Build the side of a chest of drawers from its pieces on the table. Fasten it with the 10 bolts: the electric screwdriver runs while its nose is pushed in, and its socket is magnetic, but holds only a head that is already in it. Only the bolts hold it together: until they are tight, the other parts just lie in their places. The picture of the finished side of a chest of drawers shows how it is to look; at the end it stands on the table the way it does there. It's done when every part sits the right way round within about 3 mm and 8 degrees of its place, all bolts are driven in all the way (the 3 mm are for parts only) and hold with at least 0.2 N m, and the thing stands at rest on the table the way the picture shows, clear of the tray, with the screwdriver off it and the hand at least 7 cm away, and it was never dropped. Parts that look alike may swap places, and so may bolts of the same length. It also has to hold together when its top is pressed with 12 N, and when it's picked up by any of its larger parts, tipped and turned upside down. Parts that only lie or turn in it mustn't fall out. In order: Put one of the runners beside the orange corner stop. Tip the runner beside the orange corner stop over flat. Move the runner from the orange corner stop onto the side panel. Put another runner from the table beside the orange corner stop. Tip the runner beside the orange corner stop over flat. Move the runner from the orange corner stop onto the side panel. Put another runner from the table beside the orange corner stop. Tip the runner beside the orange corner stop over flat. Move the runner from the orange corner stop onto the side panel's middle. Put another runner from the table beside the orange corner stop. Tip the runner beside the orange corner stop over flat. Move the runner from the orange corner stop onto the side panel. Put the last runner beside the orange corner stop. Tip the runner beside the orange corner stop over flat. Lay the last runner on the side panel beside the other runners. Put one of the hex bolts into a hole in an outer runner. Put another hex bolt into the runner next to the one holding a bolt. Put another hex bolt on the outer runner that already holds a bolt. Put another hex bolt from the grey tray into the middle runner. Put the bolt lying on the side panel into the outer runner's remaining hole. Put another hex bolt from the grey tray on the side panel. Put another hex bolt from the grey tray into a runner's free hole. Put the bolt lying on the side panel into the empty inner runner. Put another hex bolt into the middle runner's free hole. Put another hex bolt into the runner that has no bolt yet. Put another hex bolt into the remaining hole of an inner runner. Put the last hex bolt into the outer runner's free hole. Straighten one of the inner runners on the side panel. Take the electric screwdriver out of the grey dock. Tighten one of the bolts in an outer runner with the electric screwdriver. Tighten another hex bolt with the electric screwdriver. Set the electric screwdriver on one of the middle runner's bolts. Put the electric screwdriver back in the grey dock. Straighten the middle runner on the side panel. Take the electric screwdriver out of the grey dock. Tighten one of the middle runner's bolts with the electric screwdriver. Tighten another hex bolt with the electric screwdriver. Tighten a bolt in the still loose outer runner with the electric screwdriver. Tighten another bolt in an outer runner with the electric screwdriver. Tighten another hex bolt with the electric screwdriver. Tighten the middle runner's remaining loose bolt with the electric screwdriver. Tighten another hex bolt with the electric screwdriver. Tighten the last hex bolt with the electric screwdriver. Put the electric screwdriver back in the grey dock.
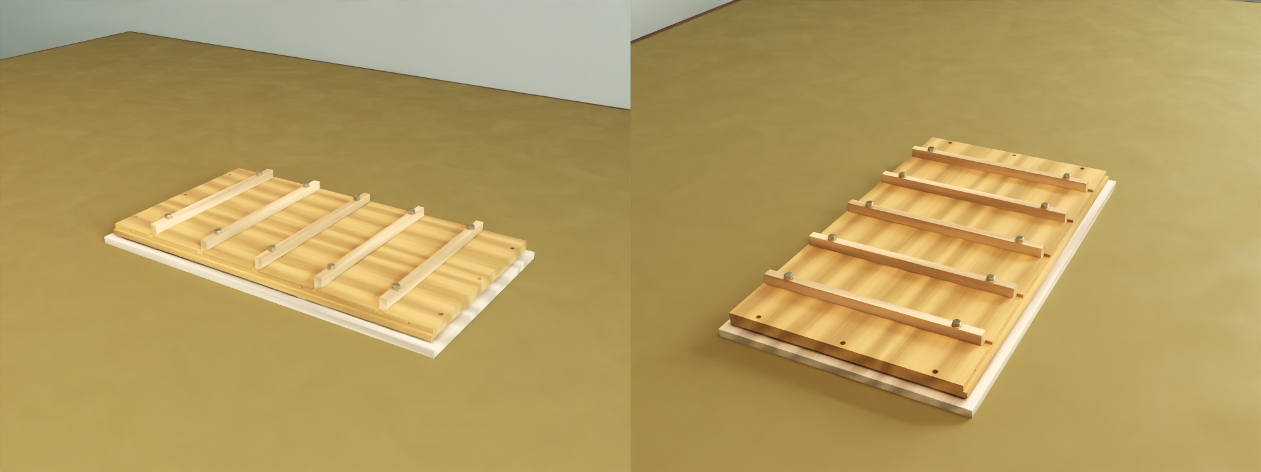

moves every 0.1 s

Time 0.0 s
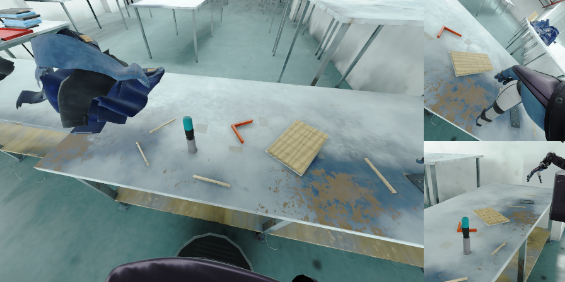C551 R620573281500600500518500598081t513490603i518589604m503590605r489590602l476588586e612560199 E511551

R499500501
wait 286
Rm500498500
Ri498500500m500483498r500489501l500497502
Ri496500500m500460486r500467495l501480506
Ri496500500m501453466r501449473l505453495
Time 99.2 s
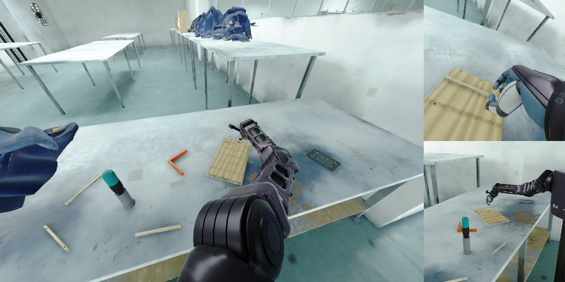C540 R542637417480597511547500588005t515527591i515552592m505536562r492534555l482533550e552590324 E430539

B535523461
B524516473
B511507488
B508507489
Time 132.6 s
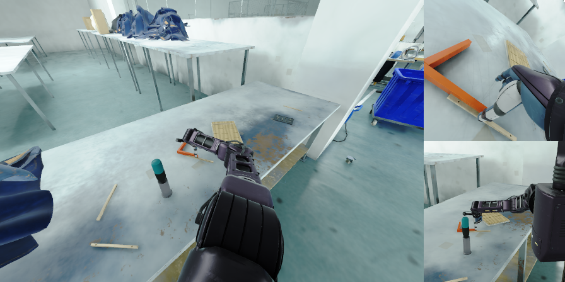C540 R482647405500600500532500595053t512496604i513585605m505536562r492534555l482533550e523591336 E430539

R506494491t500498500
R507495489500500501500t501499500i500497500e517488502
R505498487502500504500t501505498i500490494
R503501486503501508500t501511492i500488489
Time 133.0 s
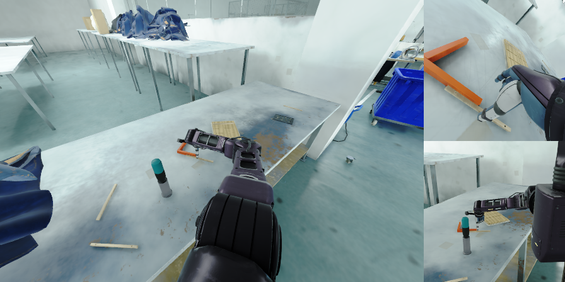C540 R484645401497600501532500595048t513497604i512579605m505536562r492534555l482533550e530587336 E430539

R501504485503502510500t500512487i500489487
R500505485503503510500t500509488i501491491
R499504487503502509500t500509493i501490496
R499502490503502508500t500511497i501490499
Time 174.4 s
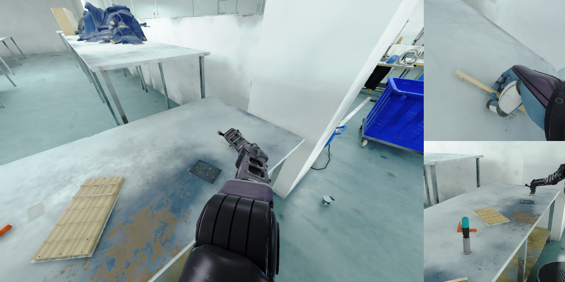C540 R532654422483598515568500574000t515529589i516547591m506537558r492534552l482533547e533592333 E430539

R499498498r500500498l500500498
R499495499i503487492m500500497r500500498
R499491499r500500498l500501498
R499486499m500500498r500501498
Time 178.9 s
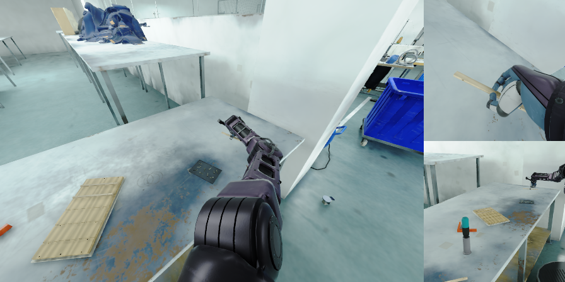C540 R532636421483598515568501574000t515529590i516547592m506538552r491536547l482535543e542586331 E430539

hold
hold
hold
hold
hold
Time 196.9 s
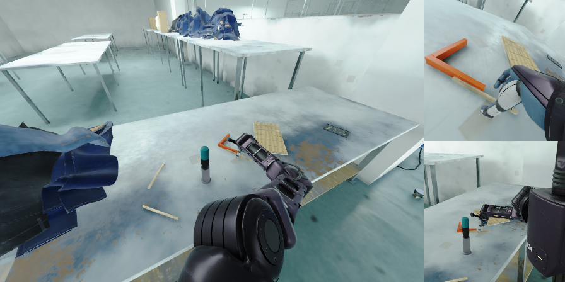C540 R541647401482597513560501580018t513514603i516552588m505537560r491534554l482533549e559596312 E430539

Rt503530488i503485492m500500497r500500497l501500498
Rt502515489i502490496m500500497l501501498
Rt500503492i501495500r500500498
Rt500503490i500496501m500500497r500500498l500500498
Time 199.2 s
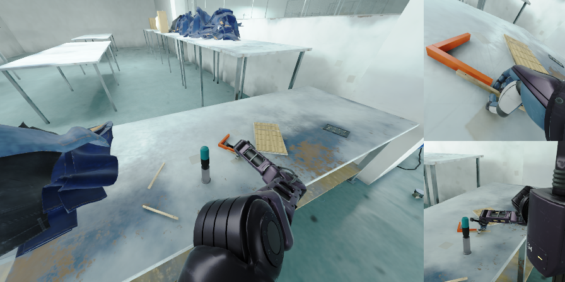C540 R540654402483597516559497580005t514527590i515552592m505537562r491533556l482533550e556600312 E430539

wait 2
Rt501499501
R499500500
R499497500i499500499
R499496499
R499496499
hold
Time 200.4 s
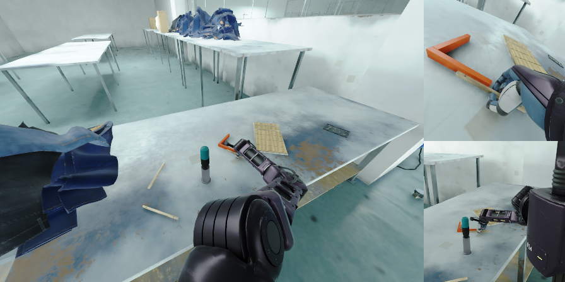C540 R540653401483597516559497580000t515530591i515549592m505537562r491533556l482533550e557600312 E430539

Rt500503500i501494500
Rt500503500i501494499
Rt500500498i500498498
Rt500502497i500497497m500500498r500500498l500500498
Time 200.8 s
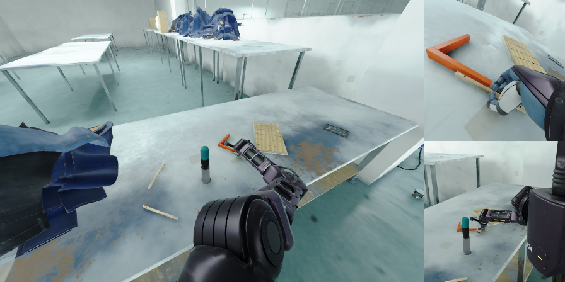C540 R540653401483597516559497580000t515530591i516546592m505537562r491533556l482533550e557600312 E430539

Rm500500497l501500498
Rt501504498i501496498r500500497l501500498
Rt501504499m500500497l501500498
Rr500500498l500500498
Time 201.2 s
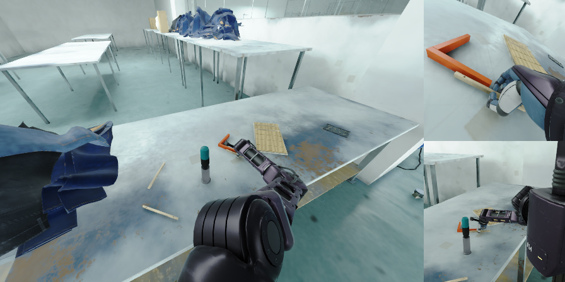C540 R540653401483597516559497580000t515531590i516546592m505537558r492533553l482533547e557600312 E430539

Rm500500497r500500498l500500498
Rr500500498l500500498
Rm500500498r500501498l500501498
hold
hold
Rr500501499
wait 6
R499496499
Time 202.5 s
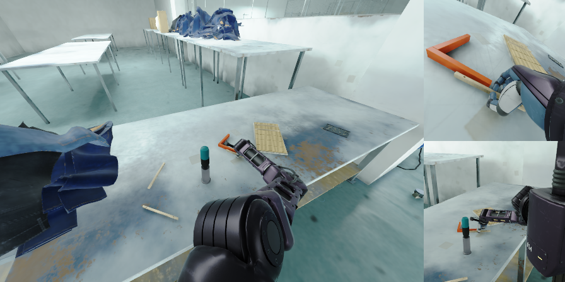C540 R540653401483597516559497580000t515531590i516546592m505537555r492535549l482534544e557600312 E430539

R499492499
R499486498
R499481497500500499500
R499475497
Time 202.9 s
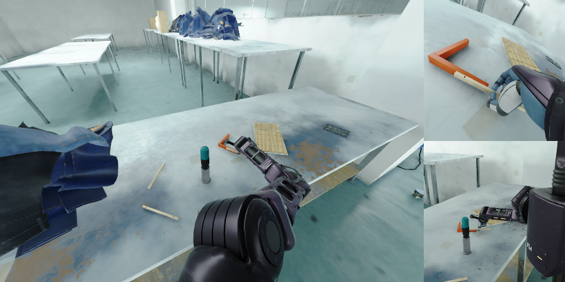C540 R540649401483597516559497580000t515531590i516546592m505537555r492535549l482534544e559598311 E430539

R499472498e508488502
R498473499
R497479498
R497487498
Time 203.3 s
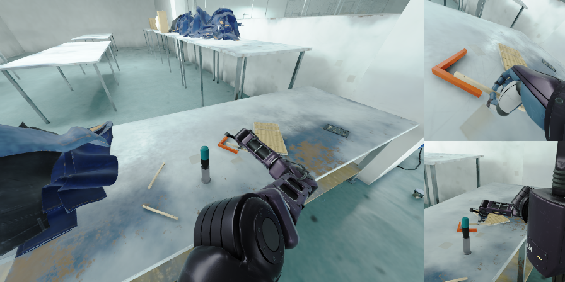C540 R540637400484597516559497580000t515531590i516546592m505537555r492535549l482534544e561594312 E430539

R499494499
hold
hold
hold
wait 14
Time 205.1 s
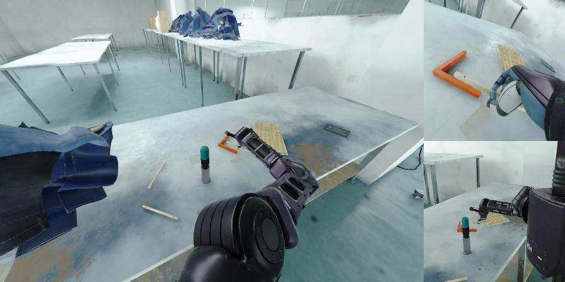C540 R540636400484597516559497580000t515531590i516546592m505537555r492535549l482534544e562593312 E430539

B497497500
B490490500
R500500500 B481481500
B473473500
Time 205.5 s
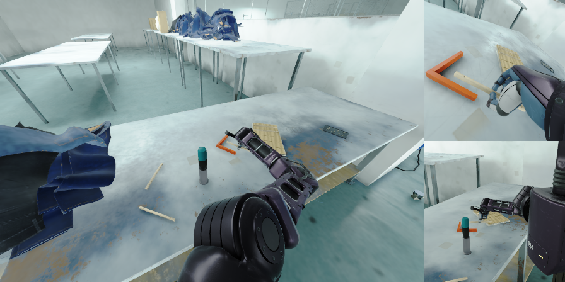C540 R540636401484597516560496580000t515531590i516546592m505537555r492535549l482534544e563593312 E430539

B466467499
B460462499
B457458499
B455455500
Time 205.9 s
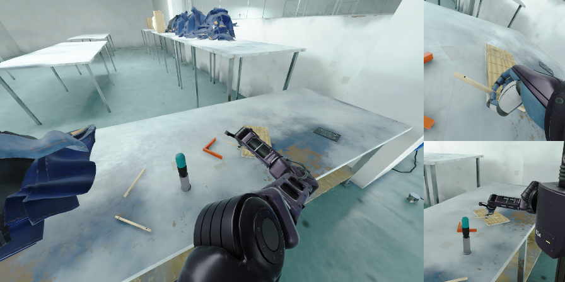C540 R540636400484597516559497580000t515531590i516546592m505537555r492535549l482534544e565593313 E430539

B454455500
B454456499
B457458499
B462463499
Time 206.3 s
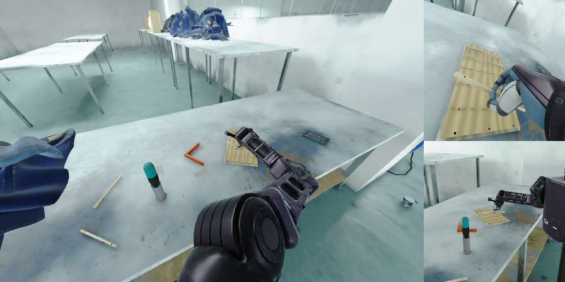C540 R539636400484597516559497580000t515531590i516546592m505537555r492535549l482534544e561593311 E430539

Rt501503499 B467468500
B474474500
B482482500
B491491500
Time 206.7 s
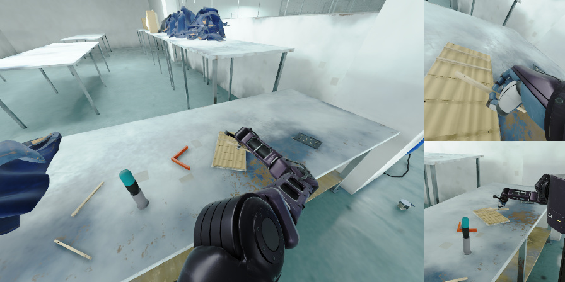C540 R539636400484597516559497580000t515531590i516546592m505537555r492535549l482534544e561593311 E430539

hold
hold
hold
hold
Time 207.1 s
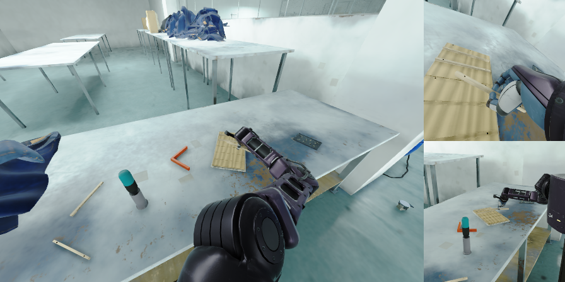C540 R540636400484597516559497580000t515531590i516546592m505537555r492535549l482534544e562593312 E430539

hold
hold
hold
hold
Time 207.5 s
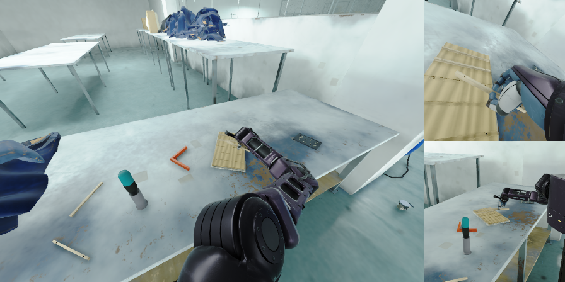C540 R540636400484597516559497580000t515531590i516546592m505537555r492535549l482534544e562593312 E430539

hold
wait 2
R498499500500499500500
R494500504498496500500
R489501508497492501500
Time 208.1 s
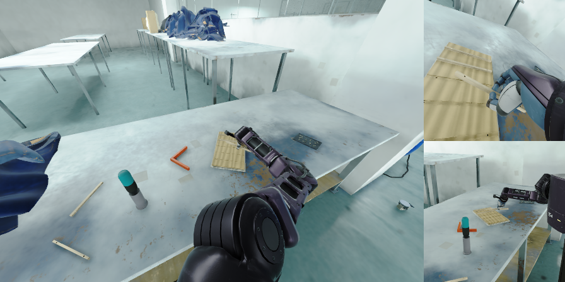C540 R539636401483598514558498582000t515531590i516546592m505537555r492535549l482534544e561593313 E430539

R484501512496489501500
R482501514495487501500
R481503515494486501500
R482505514494487501500
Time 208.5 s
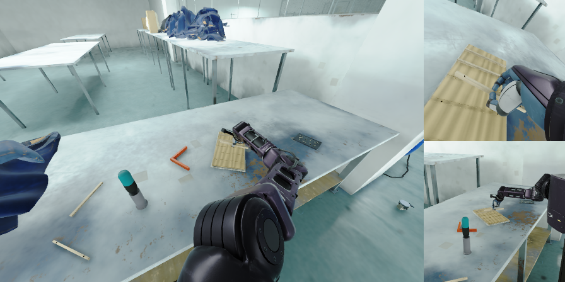C540 R532638406480598504542505591000t515531590i516546592m505537555r492535549l482534544e557590320 E430539

R485506510496489501500
R488506507497492501500
R492507503
R496506501500498500500
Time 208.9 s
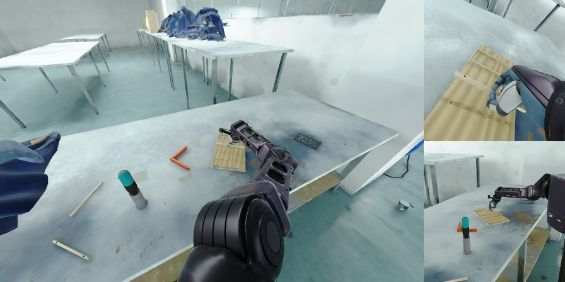C540 R527641410479598496531510595000t515531590i516546592m505537555r492535549l482534544e552588325 E430539

R499504499500499500500
R500501499
R499499499
hold
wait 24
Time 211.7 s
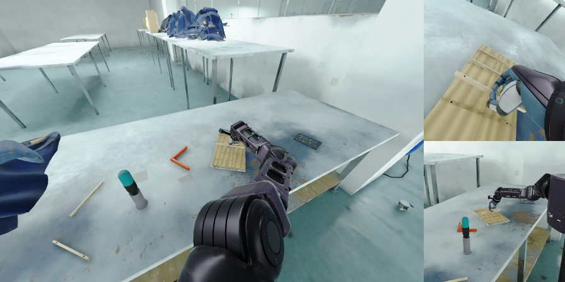C540 R527642410479598496530511595000t515531590i516546592m505537555r492535549l482534544e551588325 E430539

Rt501504499
hold
hold
hold
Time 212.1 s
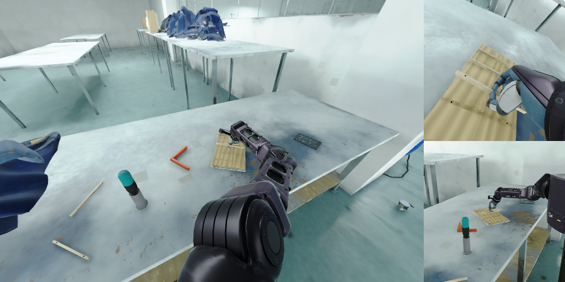C540 R527642410479598496530511595000t515531590i516546592m505537555r492535549l482534544e551588325 E430539

R499503499499500499500
R498508499498501497500
R497511499498502496500
R497510499498502497500
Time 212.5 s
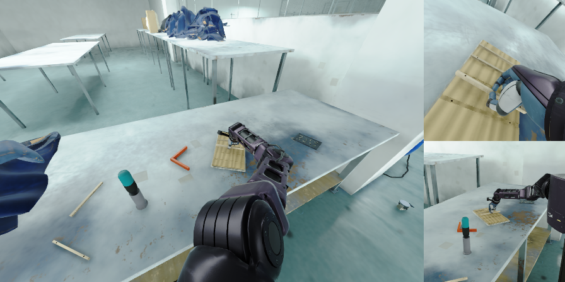C540 R526645410483598494532512594000t515531590i516546592m505537555r492535549l482534544e549588326 E430539

R498508499
R500506500500500499500
R500504502
R500502504
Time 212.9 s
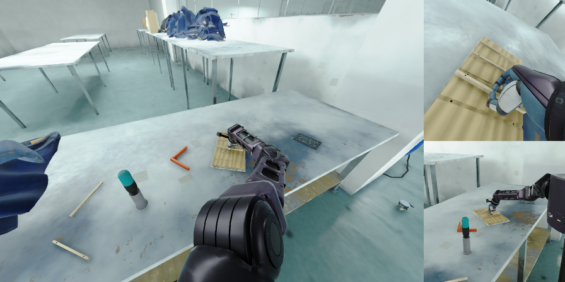C540 R526648411484598493532512594000t515531590i516546592m505537555r492535549l482534544e547589327 E430539

R500501504
R500501505
R500500505500499500500
R500500505
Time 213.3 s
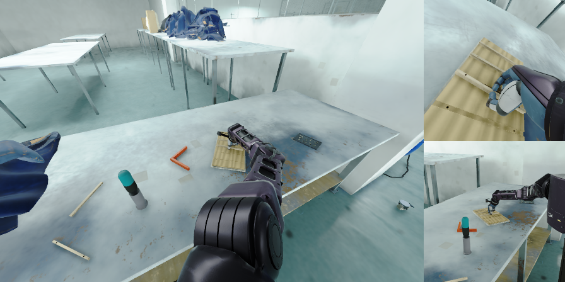C540 R527649413484598493532512594000t515531590i516546592m505537555r492535549l482534544e544589329 E430539

R501500504
R500500504
R500500503
R500500501500499500500
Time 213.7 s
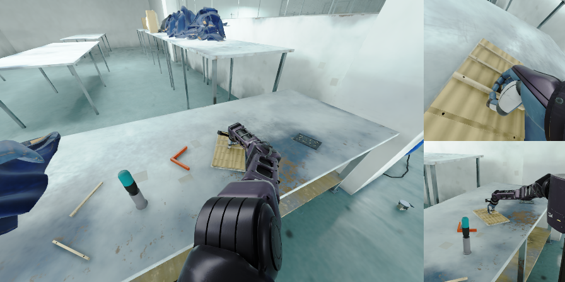C540 R527649415483598493531512594000t515531590i516546592m505537555r492535549l482534544e542588330 E430539

hold
hold
hold
Rt501503498
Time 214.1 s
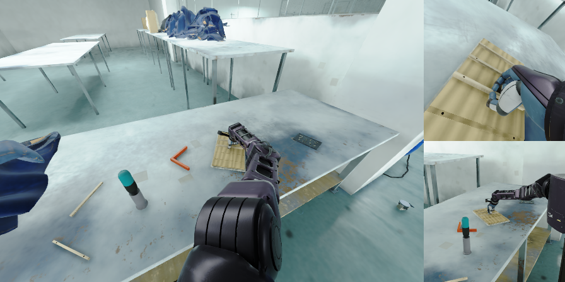C540 R527649415483598493531512594000t515531590i516546592m505537555r492535549l482534544e541588331 E430539

R499500499
Rt501504498
Rt501503499
hold
hold
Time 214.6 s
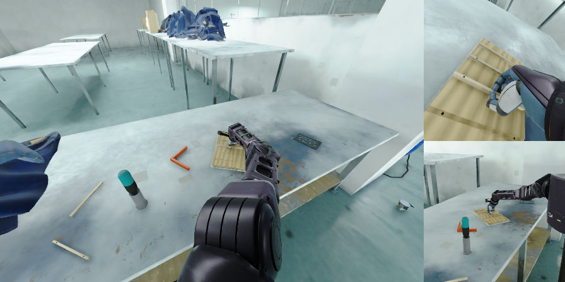C540 R527649415483598493531512594000t515531590i516546592m505537555r492535549l482534544e541588331 E430539

R500499499501499500500t501504499
R500499500501497501500
R500500501500497501500
R499500501500497501500
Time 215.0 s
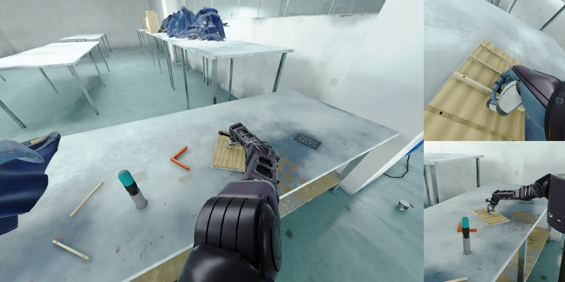C540 R527649416483598493528512595000t515530591i516545592m505537555r492535549l482534544e541588331 E430539

R499500500501497501500i500497499
R500500500502497501500
R500500500502497500500
R499501500501497500500
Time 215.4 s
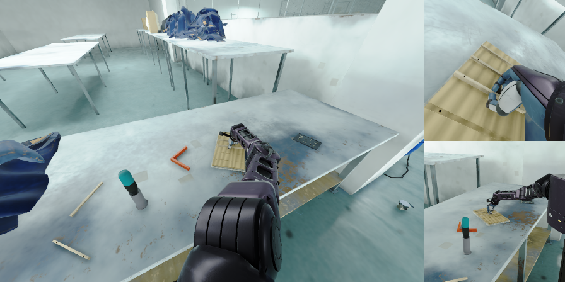C540 R527649416482598494523510597000t515529591i516545592m505537555r492535549l482534544e541589331 E430539

R499501500
Rm500501500
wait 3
R499500500501500500500t500505497
R499500499504500499500
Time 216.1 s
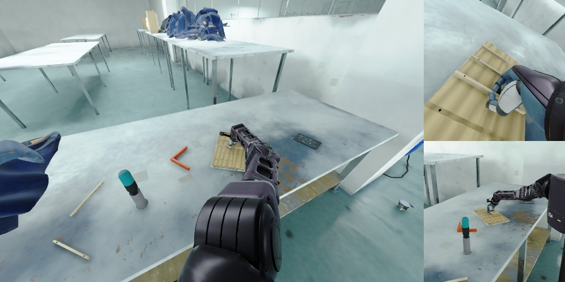C540 R527649416482598494522510597000t516529591i516544592m505537555r492535549l482534544e541589331 E430539

R499500499507500499500
R499500498509500499500i500499499
R499500498509499499500
R499500498508499499500
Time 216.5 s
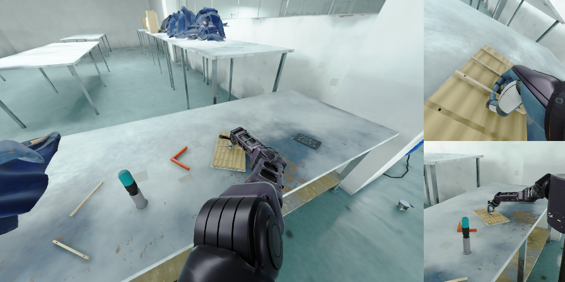C540 R527649416483598505521499598000t515529590i516545591m505537555r492535549l482534544e546592327 E430539

R499500498506500499500
hold
hold
hold
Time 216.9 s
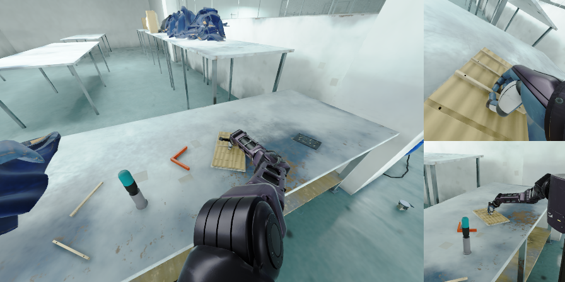C540 R527649416484598510521493597000t515529590i516545591m505538555r492535549l482534544e548593325 E430539

hold
hold
hold
Re496507498
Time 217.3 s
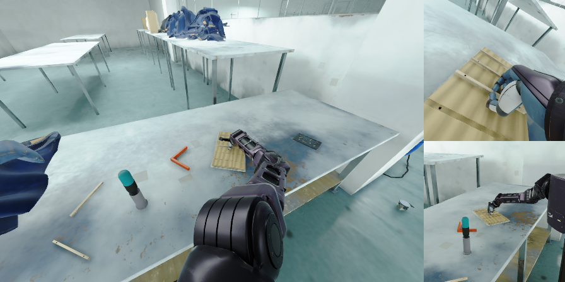C540 R527649416484598510521494597000t515529590i516545591m505538555r492535549l482534544e548593325 E430539

hold
R500499500501500500500t500505498
R500499500t500503499
Rt500501500i500499500
